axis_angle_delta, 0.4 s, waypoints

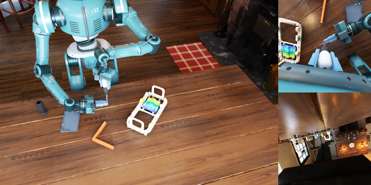R 419 34 64, -1 98 -20, -100 -1 0, 1. L 420 45 210, 1 0 -100, -67 -75 0, 34. Base. Camera 1309 -23 1074, -66 20 -72, 26 96 2

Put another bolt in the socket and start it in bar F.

right position: 0.0 0.0 0.0; gripper: 0.0
left position: 0.0 0.0 0.0; rotation: 0.01 0.01 -1.00 17.6; gripper: 0.0
base: 0.0 0.0 0.0
